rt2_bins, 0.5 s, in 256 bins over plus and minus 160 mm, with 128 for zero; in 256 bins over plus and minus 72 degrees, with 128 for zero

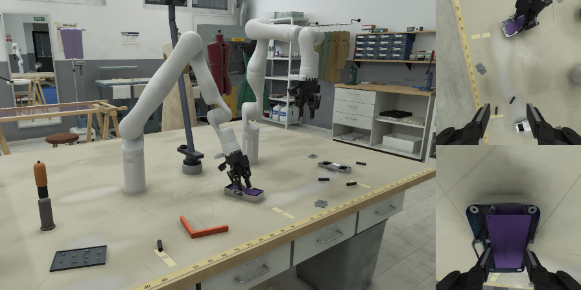R 382 21 49, 41 12 -91, -30 95 0, 50. L 471 275 340, 0 -1 -100, -99 14 0, 58. Camera 1424 -866 599, -78 56 -27, 58 81 0

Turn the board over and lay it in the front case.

0 128 128 125 127 130 128 133 128 128 128 128 128 128 82
